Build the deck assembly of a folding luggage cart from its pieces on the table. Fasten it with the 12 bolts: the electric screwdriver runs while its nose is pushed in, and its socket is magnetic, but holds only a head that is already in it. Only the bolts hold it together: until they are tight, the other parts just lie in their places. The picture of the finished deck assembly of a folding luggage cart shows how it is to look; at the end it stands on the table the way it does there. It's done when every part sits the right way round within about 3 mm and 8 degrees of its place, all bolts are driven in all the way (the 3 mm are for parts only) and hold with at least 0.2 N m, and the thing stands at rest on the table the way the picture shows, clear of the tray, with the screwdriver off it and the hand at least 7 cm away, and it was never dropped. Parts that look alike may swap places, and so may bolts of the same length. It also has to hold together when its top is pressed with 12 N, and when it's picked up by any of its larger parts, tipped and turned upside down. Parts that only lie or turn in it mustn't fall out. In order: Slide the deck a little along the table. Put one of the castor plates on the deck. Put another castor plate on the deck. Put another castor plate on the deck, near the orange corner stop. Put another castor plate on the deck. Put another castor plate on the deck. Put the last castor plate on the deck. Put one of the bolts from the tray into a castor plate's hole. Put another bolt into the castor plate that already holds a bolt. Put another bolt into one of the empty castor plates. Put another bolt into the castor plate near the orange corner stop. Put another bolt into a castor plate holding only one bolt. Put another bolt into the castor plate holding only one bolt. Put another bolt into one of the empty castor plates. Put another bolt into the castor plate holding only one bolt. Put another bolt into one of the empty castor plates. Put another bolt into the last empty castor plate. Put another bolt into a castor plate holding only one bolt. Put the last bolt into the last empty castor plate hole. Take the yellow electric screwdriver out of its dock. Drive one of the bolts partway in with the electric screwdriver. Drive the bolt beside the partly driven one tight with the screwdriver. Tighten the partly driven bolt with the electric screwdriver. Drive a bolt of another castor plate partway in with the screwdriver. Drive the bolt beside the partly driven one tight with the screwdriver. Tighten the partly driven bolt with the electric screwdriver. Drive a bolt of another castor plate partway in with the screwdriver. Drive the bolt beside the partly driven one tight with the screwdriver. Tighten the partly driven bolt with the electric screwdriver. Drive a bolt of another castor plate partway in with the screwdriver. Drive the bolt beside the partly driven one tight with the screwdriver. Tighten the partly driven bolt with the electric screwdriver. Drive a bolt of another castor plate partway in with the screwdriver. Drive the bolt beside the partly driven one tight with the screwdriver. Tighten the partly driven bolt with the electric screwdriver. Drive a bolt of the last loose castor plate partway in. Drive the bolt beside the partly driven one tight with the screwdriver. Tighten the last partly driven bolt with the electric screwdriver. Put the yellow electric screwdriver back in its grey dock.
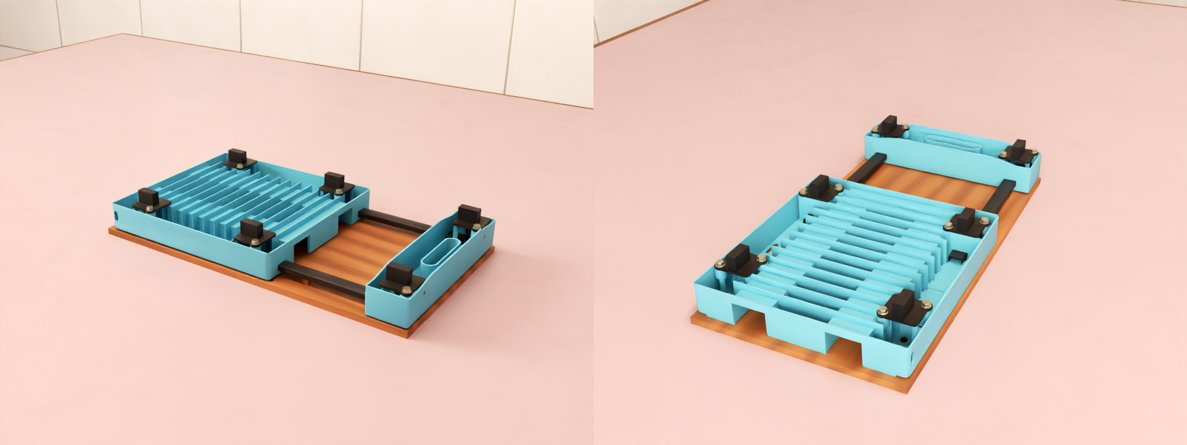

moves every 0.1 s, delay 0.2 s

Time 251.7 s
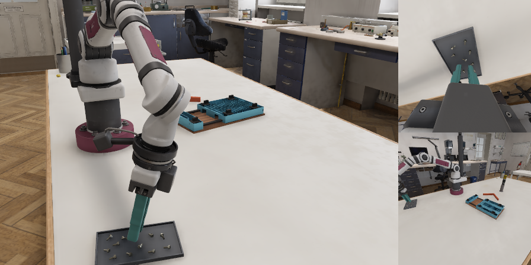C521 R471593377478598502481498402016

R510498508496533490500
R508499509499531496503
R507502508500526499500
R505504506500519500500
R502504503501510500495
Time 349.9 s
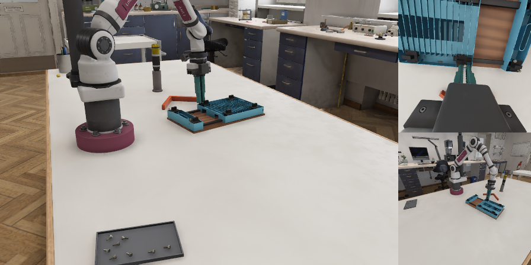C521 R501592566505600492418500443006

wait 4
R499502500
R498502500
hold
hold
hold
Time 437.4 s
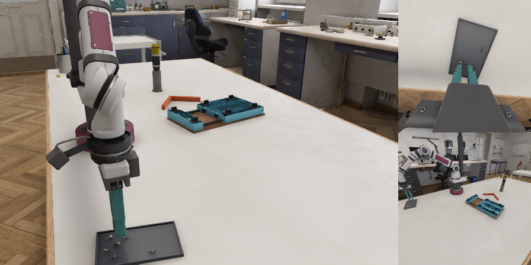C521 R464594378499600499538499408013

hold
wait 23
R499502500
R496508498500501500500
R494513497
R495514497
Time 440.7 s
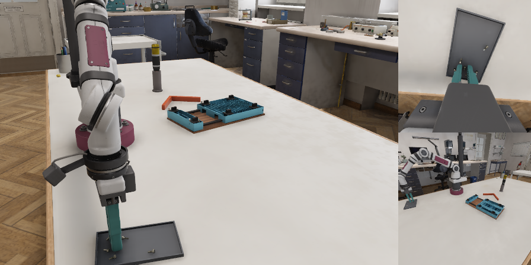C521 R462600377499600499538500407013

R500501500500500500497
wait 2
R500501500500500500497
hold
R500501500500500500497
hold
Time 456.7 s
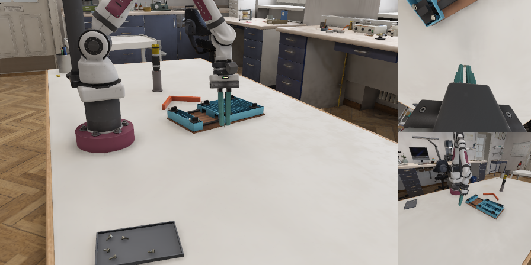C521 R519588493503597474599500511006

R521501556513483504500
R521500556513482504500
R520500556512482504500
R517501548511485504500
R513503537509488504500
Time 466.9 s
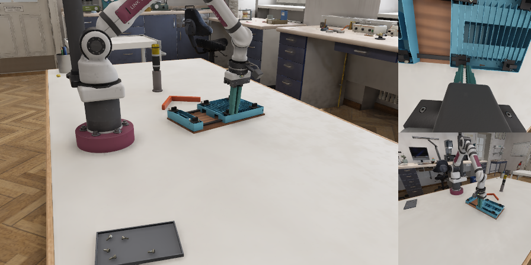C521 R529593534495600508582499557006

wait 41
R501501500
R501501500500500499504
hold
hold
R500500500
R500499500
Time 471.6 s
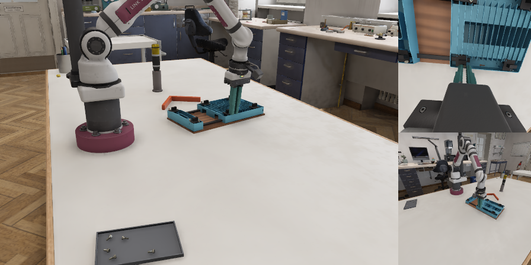C521 R529593534495600508582499557010

R500494500
R500489498499501500500
R497489491498508499505
R494492483496516498503
R490496473494526497500
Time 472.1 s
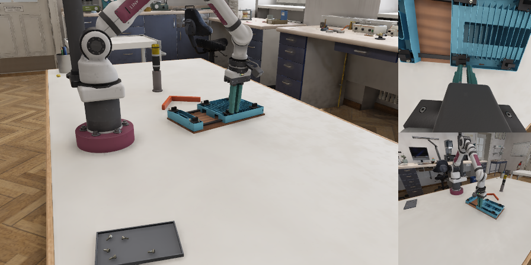C521 R529591534496600508583499556010

R487499466492533497503
R484500462491537498500
R482500459490538500500
R481500457490539501500
R480500456490540502504
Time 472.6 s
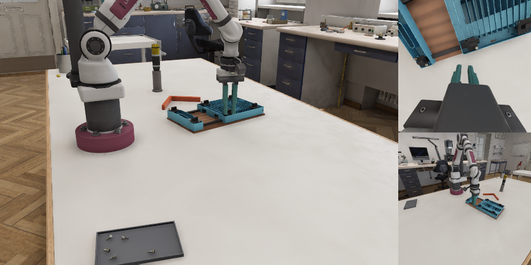C521 R525588522501600499598499519016

R478499457490541504500
R477500458491541505500
R478500458491541506500
R478500459492540508503
R477500459493540509500
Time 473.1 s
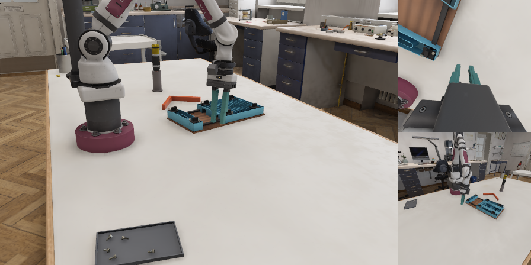C521 R513588497490598485583500444020

R477500460494541509500
R477500461496541510500
R478500462497541510503
R478501463498541510500
R478501464500540510500
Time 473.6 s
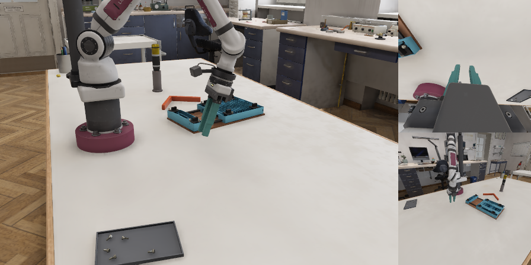C521 R501588477466594492524501403023

R479502464501540510500
R480502463502540509500
R481503463504540508500
R482503463505540507505
R483503463506540506500
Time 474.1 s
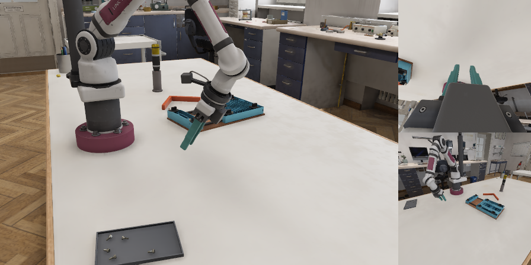C521 R490589458455586525452500412026

R484504462506540506500
R485504462507541505500
R486504461507541503500
R487505460507541501500
R487506459507540500500
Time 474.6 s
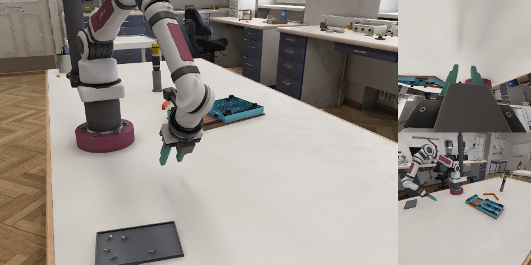C521 R481590439479577561406500467031

R488506457508540499503
R488505456508541497500
R488505455507541496500
R488505453506542496494
R488505452505542495500
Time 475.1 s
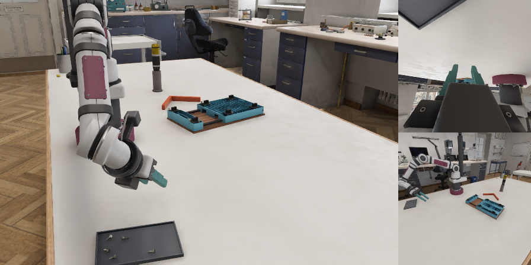C521 R475592417529566569408499539034

R487505451504542493500
R486504450503541492500
R485504451502540492500
R489504463502530489500
R494504478502518486500
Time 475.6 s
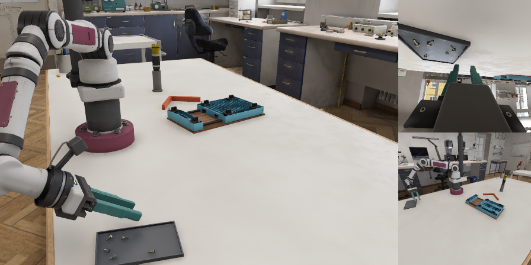C521 R468594393576554537457499590028

R498502490501508489500
hold
hold
hold
hold
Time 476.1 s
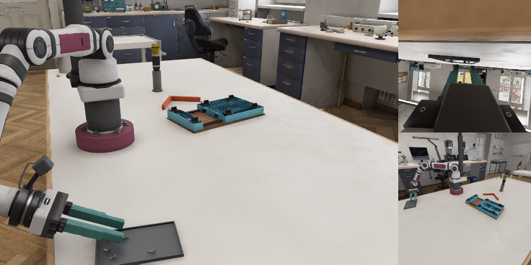C521 R465596382591540514485500599028

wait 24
R501501500500501500495
R502505500500502500500
R503508501500502500495
R502507501
R500505500
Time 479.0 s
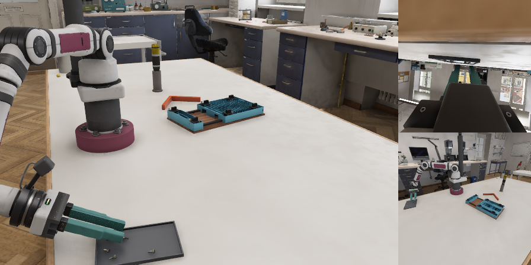C521 R465597382591540512487500599023

R500503500
hold
hold
R500502500500500501495
hold
hold
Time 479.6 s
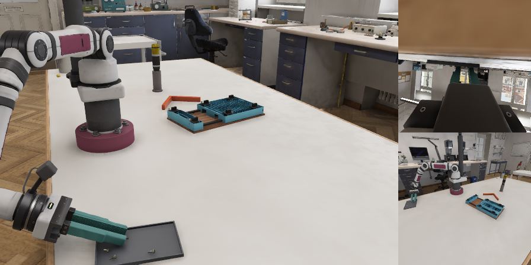C521 R466598382591539511488500599018

R500502501500500500496
hold
R500502501500500501497
hold
hold
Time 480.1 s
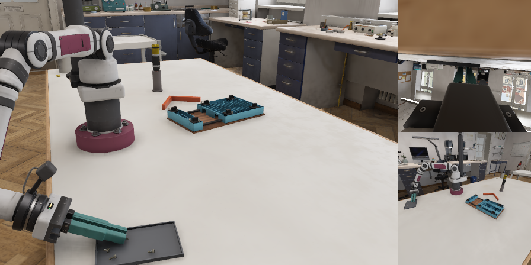C521 R466598382591539511488500599007

hold
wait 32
R500501501
R500497501
R500492502500499502500
R501489508498497509500
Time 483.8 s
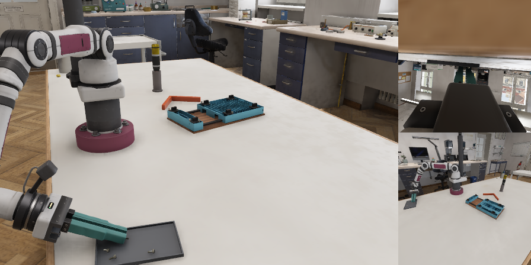C521 R466598382591539511488500599006

R504490519498494514500
R510492536498489514500
R514494550498484512500
R516495556497482510500
R515495556497481510500
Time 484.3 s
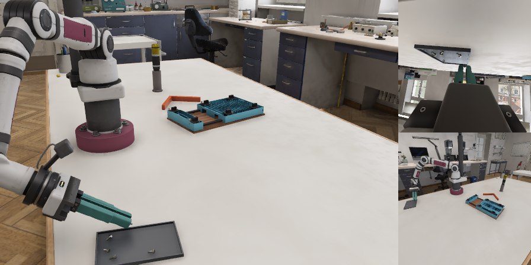C521 R468594390583554516481500598006

R515494556497481509500
R515494556497481509500
R515494556496480509500
R515494556495480509500
R515495555494481508500
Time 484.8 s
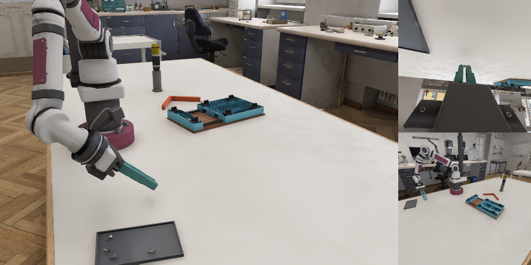C521 R476591419563569535451501587006

R515495554494481507500
R515496554494480507500
R515497554493479507500
R515497554492479506500
R515496554492479505500
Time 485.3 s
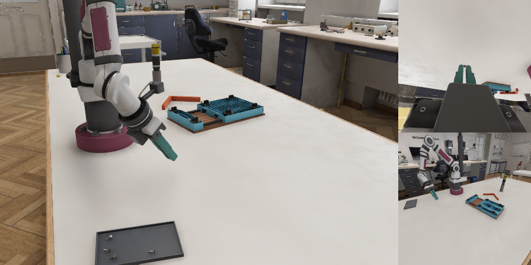C521 R484589447538582543425500566006

R515497554491479505500
R516497553490478504500
R516498552490477503500
R517499552490477502500
R517500552490477501500
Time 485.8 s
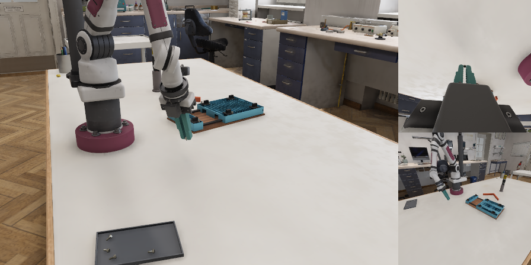C521 R492588475513592537406500533006

R518499551489477500500
R519499551489477499500
R520499552490477498500
R520500551490476497500
R520500551490476496500
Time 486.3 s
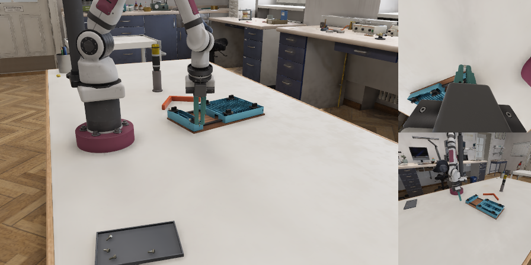C521 R501588501498598518400499492006

R521499552490477495500
R519499549491478495500
R516501540493482495500
R511503528495488496500
R506502514498494497500
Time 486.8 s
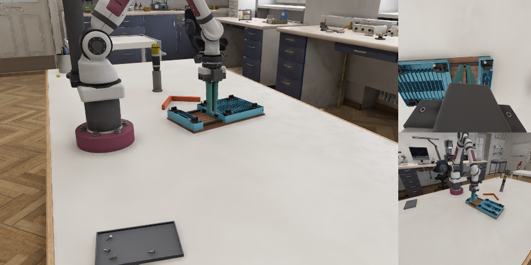C521 R511588527501600496412499453006

hold
R501500501
hold
hold
hold
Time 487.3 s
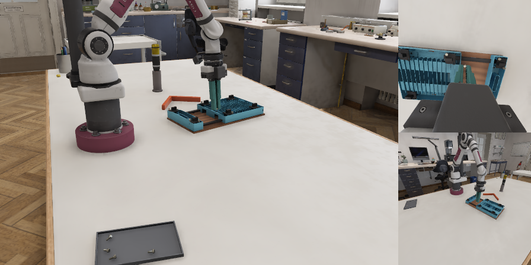C521 R514589534505600492418500443006

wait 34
R505501504
R512502508
R515502510
R514501510
R509502507
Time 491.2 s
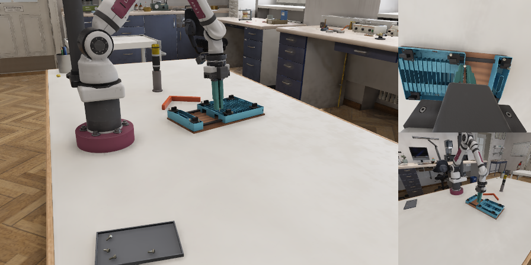C521 R517589536505600492418500443006

R504503503
hold
hold
hold
hold
hold
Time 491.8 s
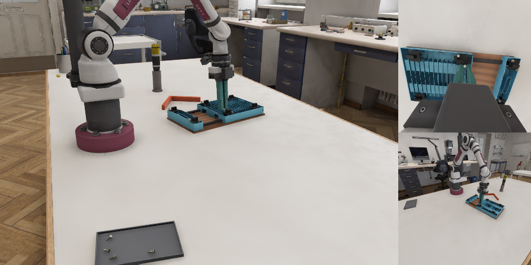C521 R520590539505600492418500443006

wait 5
R500501500
R500502500
R499502499
R499502499
R500502500
R500503500
hold
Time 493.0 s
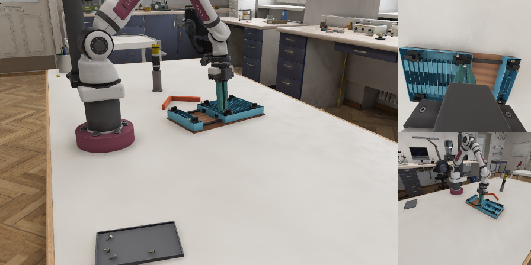C521 R520591539505600492418500443006

R500501500
R500501500
hold
R500501500
R500502500
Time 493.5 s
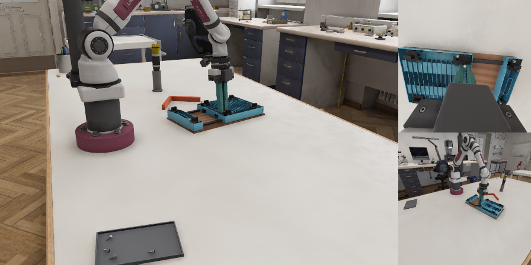C521 R520592539505600492418500443006

R500502499
hold
R499502499
hold
hold
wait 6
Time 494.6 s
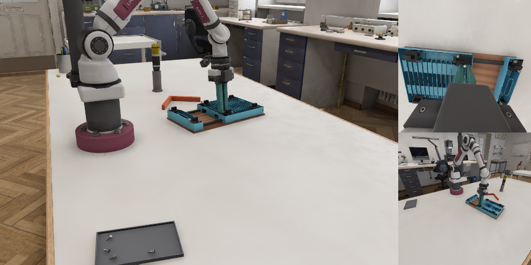C521 R520592539506600493418501443006

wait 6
R500501498
hold
hold
R501501498
hold
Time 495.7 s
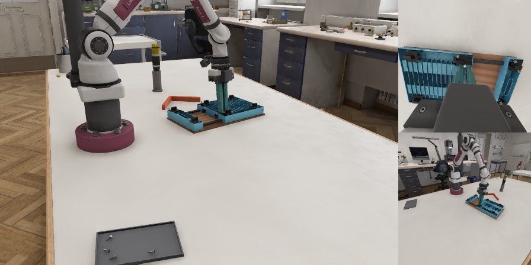C521 R520592539506600493418500443006

hold
hold
hold
hold
hold
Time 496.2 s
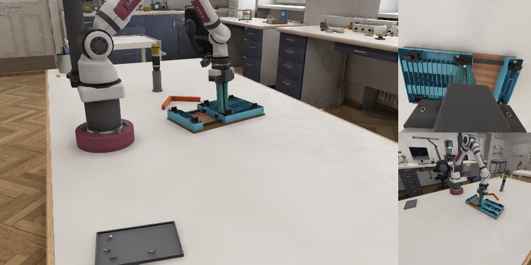C521 R520592538505600493418500443006

hold
hold
hold
hold
R500501499
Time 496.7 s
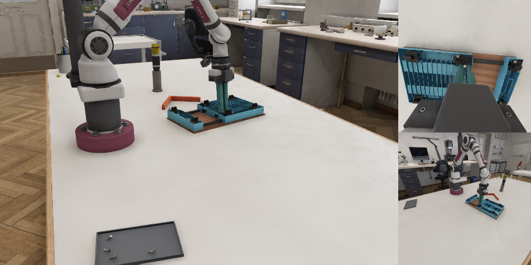C521 R520592538505600493418500443006

hold
hold
hold
hold
hold
hold
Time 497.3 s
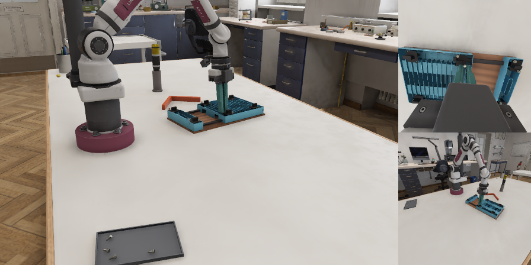C521 R520592538505600492418500443006

hold
hold
hold
hold
R500501500
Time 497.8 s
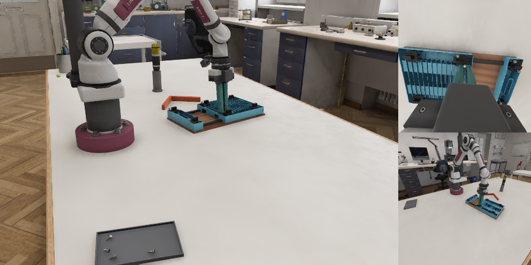C521 R520592538505600492418500443006

hold
hold
hold
hold
hold
hold
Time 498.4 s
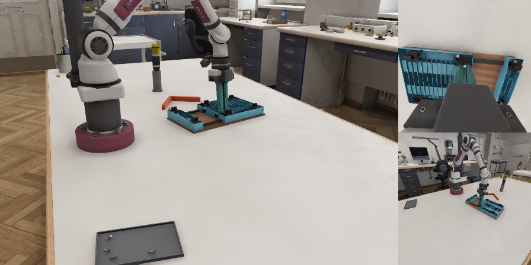C521 R520592539505600492418500443006

R499500499500500501504
hold
hold
hold
R501499501
R501493501
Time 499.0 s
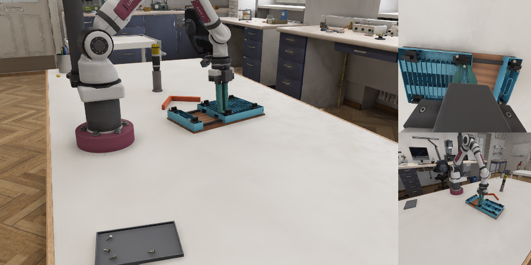C521 R520592538504600492418499443010

R499488498
R496489489502498501505
R492493478505495503504
R487497463507493506500
R484499453508491507500
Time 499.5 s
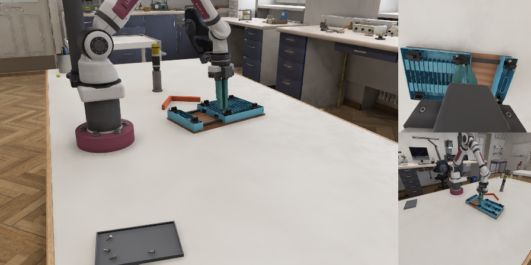C521 R519589537504600494418500442010

R482500448508490508500
R481500447507490509505
R481500447507490509500
R482500447507490509507
R481500447506490510500
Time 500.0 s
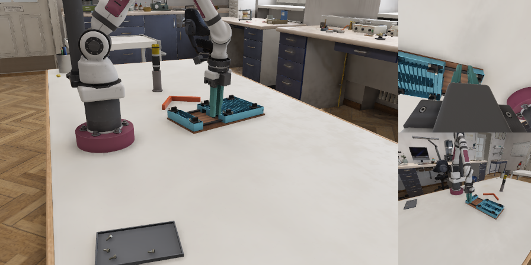C521 R511588513493599508428501430014

R481500446505490510500
R481500445505490510500
R480500445505489510504
R480501445504489511500
R480502445503488511500
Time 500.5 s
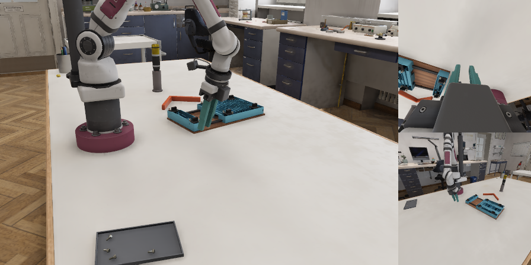C521 R502587486475595519442501419021

R481503445503487511500
R481503444503487511500
R481502444502487511500
R480502444501486511503
R481503443501486511500
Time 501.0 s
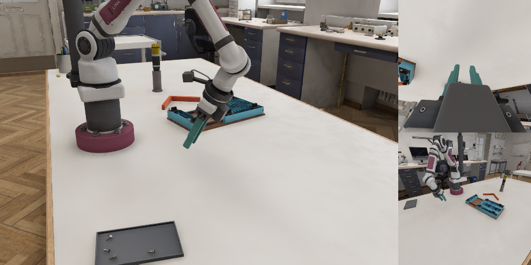C521 R492588457455587521460501408025

R481504442501485511500
R482504442500485510500
R482504443499484510500
R482505442499484510500
R482505442499484510500
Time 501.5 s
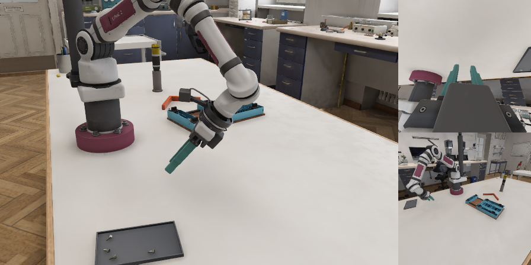C521 R482589428436576512483501401028

R483505442498484510500
R483505442497483511500
R483505441497483511500
R484505440496483510500
R485505441496484509500
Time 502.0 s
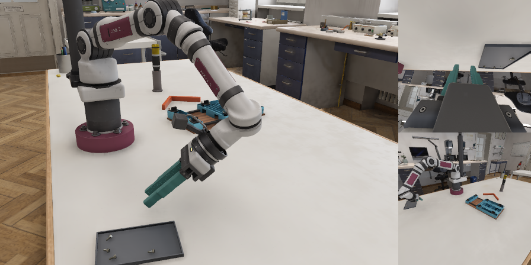C521 R472592399423564493510501401028

R486506445496485510500
R490505460494488513500
R494504478493492514500
R499503490495496509500
R501502496497498504500
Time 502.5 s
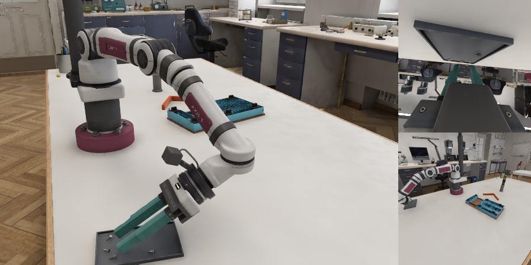C521 R464595372417548471534501406028

hold
hold
hold
hold
hold
